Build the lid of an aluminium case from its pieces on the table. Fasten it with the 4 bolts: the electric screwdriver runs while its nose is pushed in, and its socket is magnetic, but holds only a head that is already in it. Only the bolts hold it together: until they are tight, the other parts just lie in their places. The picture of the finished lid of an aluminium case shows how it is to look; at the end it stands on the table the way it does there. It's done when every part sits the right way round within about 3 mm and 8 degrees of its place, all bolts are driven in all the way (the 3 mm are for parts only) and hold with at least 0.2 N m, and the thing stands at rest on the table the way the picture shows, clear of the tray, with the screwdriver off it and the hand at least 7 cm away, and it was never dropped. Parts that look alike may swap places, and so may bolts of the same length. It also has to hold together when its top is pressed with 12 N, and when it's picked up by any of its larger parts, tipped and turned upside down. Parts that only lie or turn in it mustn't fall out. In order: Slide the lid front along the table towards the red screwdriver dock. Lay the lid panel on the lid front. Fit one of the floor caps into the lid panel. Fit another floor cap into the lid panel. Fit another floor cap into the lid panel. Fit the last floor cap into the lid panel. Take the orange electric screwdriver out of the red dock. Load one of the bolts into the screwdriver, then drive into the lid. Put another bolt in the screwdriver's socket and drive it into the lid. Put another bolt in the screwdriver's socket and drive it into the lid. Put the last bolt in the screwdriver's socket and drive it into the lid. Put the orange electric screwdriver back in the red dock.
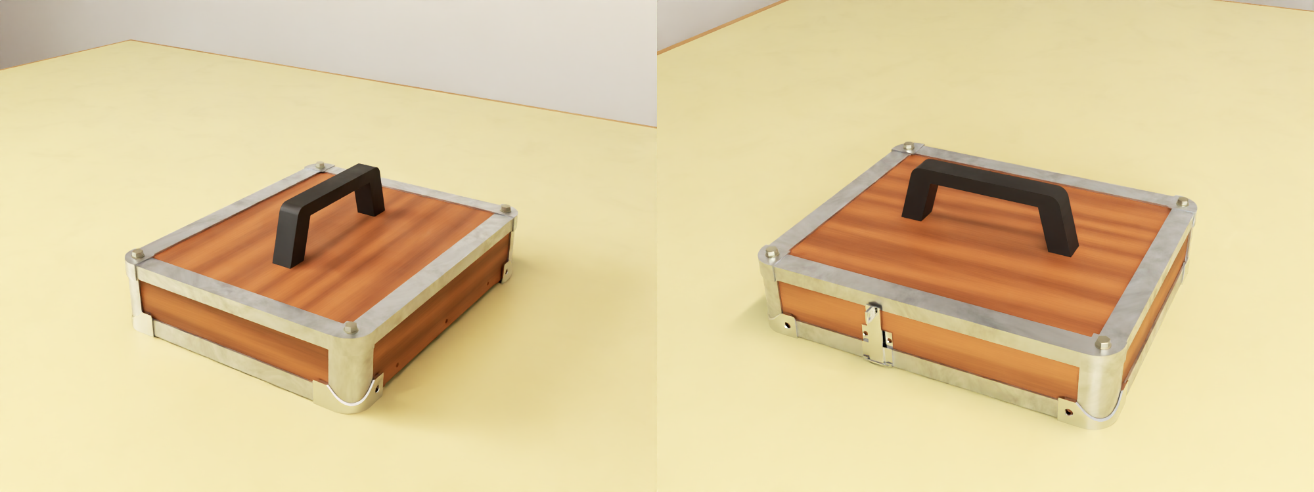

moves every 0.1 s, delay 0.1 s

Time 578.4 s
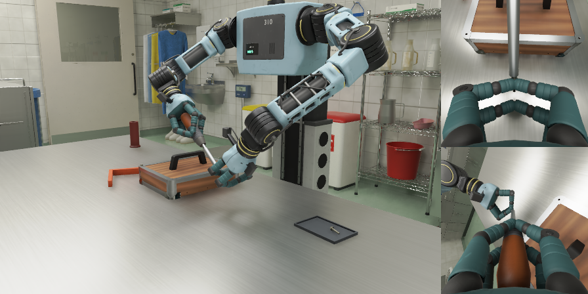C512 R480546522547567442428567518000t520497629i519506630m481505630r481496629e453508631 L500575498460576551579500561000t519505608i519495608m481495608r481505608e584490487

R502500501510514487500
R501500501510514487500
R501500501511514487500
R501500501511514487500
R502499500510514488500
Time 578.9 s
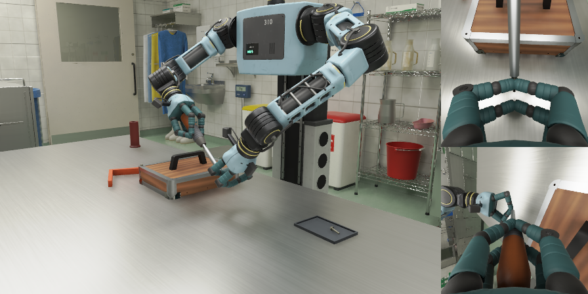C512 R480546522548566442447574541000t520497629i519506630m481505630r481496629e453508631 L500575498460576551579500561000t519505608i519495608m481495608r481505608e584490487

R502500500510514488500
R502500500510514488500
R502500501511514487500
R502500501511514487500
R501500501510514487500
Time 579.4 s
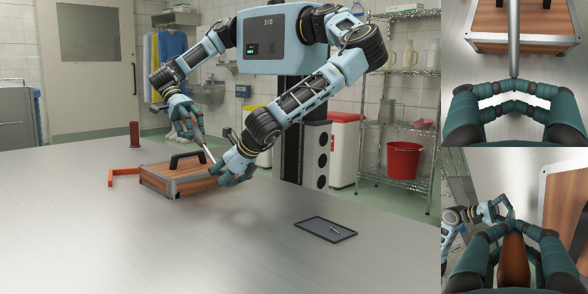C512 R480546522548566443471574561000t520497629i519506630m481505630r481496629e453508631 L500575498460576551579500561000t519505608i519495608m481495608r481505608e584490487

R501500501510514487500
R501500501510514488500
R501500501511514488500
R501500501511514488500
R501500501510513488500
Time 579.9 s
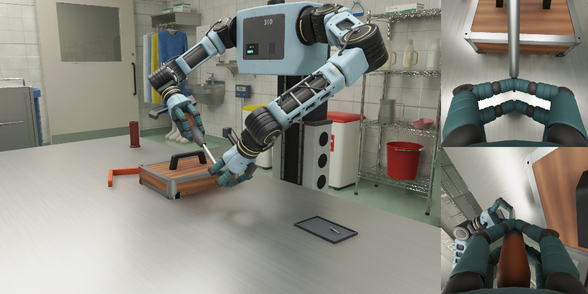C512 R480546522549566443498566575000t520497629i519506630m481505630r481496629e453509631 L500575498460576551579500561000t519505608i519495608m481495608r481505608e584490487

R501500501507509491500
hold
Li500510491
hold
hold
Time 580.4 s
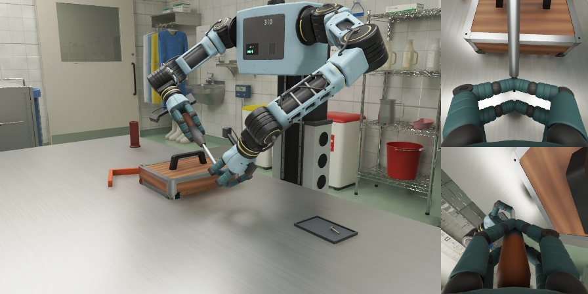C512 R480546522550565443512560579000t520497629i519506630m481505630r481496629e454509631 L500575498460576551579500561000t519505608i519495608m481495608r481505608e584490487

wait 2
R501501501499499501500
R502501501496496504500
R502501501493492508500
R502501501491488511500
R502500501490487513500
R502501500490486513500
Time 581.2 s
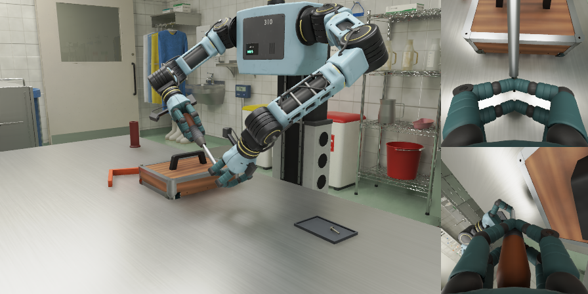C512 R480546522549566443499566575000t520497629i519506630m481505630r481496629e453509631 L500575498460576551579500561000t519505608i519495608m481495608r481505608e584490487

R502501500490486513500
R501501500490486512500
R501500501489486512500
R501500501489486512500
R501500501489486513500
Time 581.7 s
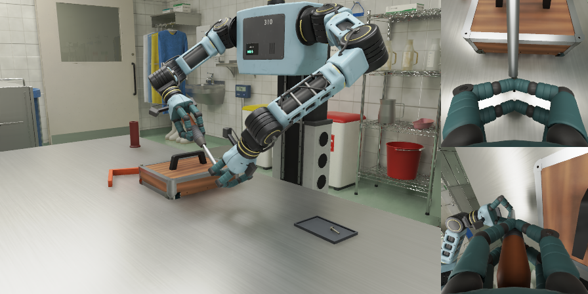C512 R480546522548566442472574561000t520497629i519506630m481505630r481496629e453509631 L500575498460576551579500561000t519505608i519495608m481495608r481505608e584490487

R501500501490486513500
R501500500490486513500
R501501500490486513500
R501501500489486512500
R502501501489486512500
